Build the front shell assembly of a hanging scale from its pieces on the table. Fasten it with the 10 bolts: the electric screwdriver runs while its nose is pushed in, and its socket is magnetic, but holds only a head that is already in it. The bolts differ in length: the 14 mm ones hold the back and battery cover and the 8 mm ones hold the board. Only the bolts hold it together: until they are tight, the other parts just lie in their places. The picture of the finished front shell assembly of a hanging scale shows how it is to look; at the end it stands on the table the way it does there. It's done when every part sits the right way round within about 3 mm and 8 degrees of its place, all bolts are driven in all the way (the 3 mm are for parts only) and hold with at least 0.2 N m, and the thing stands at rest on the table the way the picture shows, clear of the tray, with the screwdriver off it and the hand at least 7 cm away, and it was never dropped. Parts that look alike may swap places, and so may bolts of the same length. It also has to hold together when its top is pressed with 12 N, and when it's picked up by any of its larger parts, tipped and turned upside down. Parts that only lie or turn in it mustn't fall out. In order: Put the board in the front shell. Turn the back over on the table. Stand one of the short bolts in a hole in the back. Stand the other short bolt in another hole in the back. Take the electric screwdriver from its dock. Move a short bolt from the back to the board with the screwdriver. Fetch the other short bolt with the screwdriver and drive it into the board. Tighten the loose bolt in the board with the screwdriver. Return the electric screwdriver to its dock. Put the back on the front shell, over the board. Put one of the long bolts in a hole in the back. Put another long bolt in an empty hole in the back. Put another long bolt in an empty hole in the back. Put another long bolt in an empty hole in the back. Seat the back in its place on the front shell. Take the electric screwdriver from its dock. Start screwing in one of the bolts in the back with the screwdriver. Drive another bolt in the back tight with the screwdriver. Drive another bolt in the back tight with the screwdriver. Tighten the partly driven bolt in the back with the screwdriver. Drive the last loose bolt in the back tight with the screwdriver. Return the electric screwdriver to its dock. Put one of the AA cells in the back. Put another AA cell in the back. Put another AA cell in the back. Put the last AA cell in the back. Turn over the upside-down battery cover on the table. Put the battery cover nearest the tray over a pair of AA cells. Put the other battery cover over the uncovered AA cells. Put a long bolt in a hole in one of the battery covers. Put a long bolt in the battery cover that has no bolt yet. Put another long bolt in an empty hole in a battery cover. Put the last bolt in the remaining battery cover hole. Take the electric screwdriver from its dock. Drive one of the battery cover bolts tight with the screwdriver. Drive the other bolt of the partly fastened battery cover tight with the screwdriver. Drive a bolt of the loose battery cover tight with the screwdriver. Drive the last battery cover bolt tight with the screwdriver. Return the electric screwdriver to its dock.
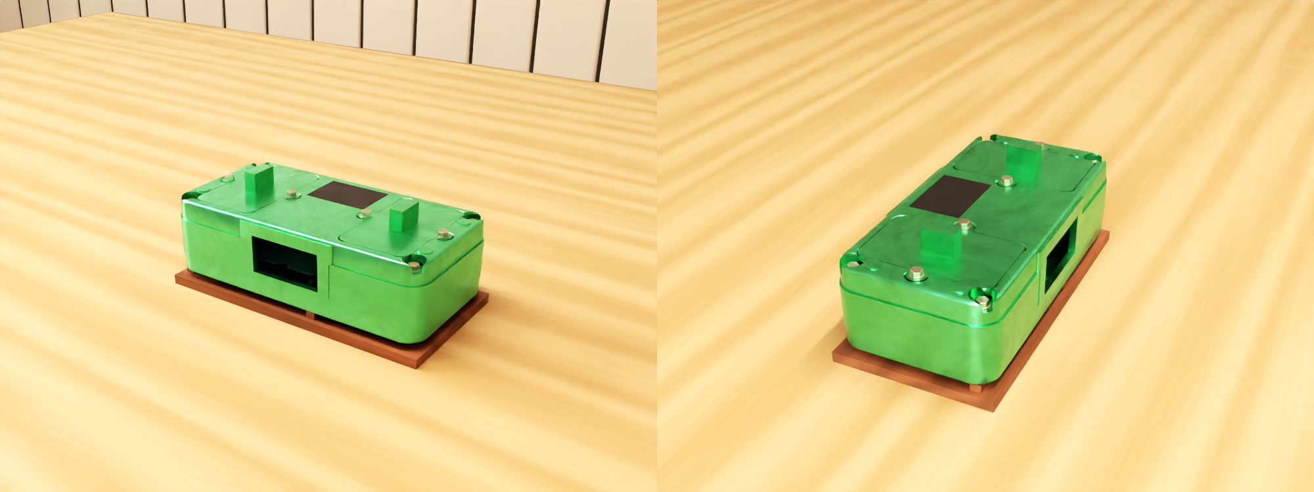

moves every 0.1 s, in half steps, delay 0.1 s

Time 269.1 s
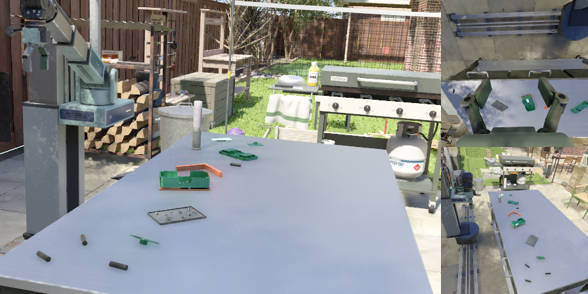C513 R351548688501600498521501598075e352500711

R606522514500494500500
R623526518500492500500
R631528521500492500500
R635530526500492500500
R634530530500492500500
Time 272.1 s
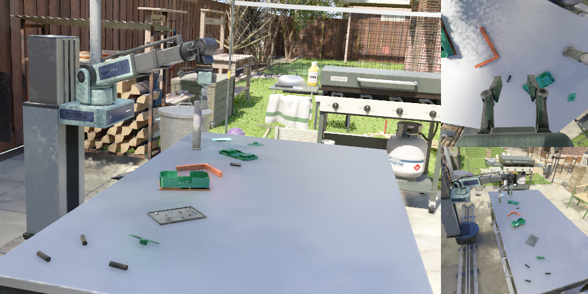C513 R487583774501600499485501599049e468532788

R554526628500492500500
R550528630500492500500
R544528631501490498500
R539528632503490499500
R535528634503490499500
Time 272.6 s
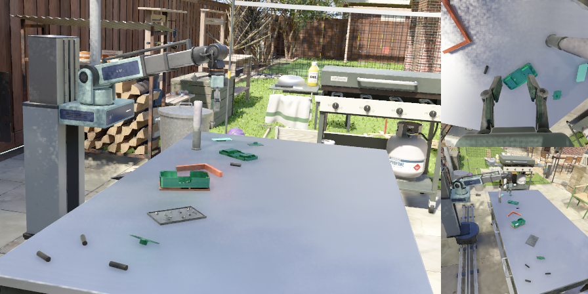C513 R498588801502600499479501598050e477537812

R530528634500490500500
R525530635500490500500
R519528636501490498500
R514530637503492499500
R508528638503490499500
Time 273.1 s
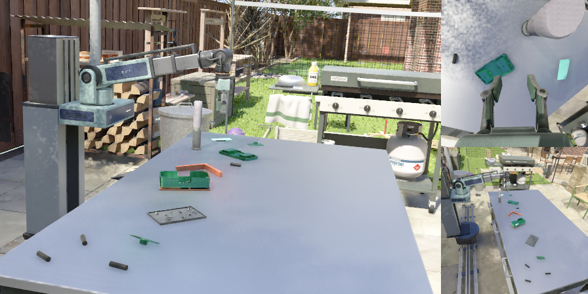C513 R504594829502600499472501596050e481543836

R502530639500490500500
R496534638500490500500
R491538634500490500500
R486542631503490499500
R482546623503492499500
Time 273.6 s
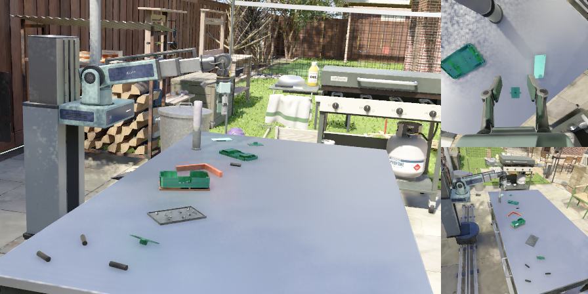C513 R504601858502600499465501594049e480549861

R480552607503492499500
R483556585
R488556557500496500500
R493552532
R497544515
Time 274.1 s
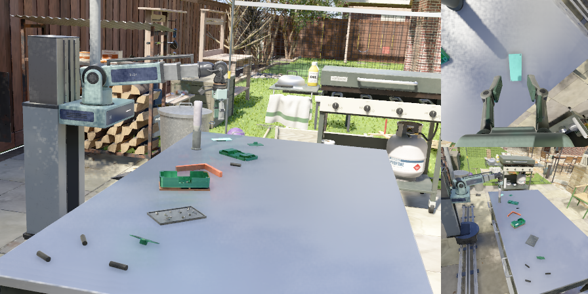C513 R500612879502600500461500592049e476558878

R499534504
R501522503
R500512500
R500506500
hold
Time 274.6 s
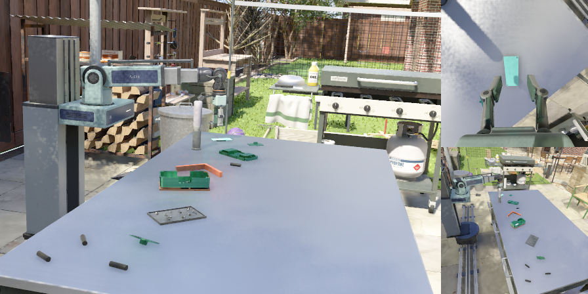C513 R500619881502600500461500592050e475563880

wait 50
R502502501
R506508502
R513516502
R525526502
R535536505
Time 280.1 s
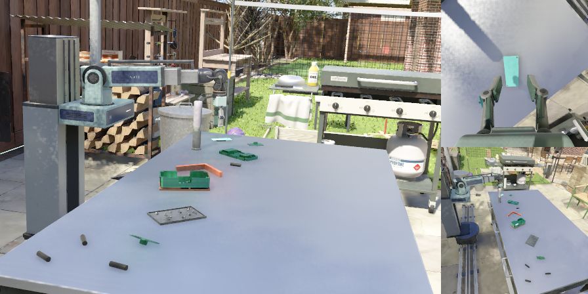C513 R501620881502600500460500592049e476565880

R545548509
R545556509
R535554505
R522548503
R511538502503500499500
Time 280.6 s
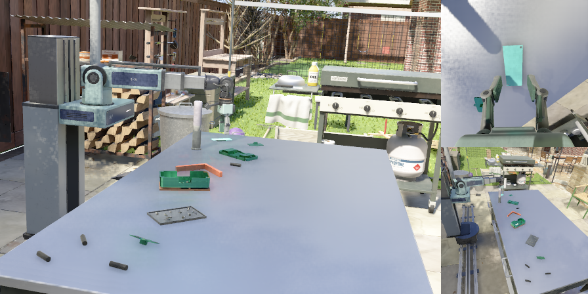C513 R509630883501600500460500592049e484573881

R503532502
R502526501
R500520500
R500514500
hold
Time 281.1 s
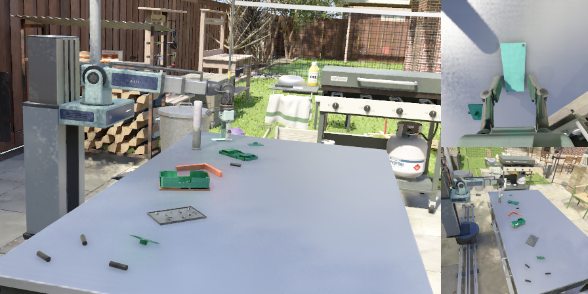C513 R510637883502600501461499592050e486578881

R500504500
hold
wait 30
R500500500500500500460
R500500500500500500460
R500500500500500500460
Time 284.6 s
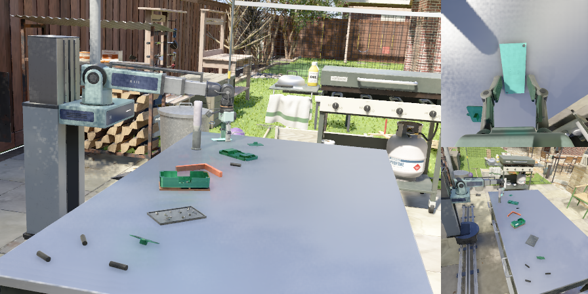C513 R510638883502600501461499592050e485579881

R500500500500500500460
R500502500500500500490
R500500500500500500490
R500500500500500500490
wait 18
R500494500
R500486500
R501474498500502500500
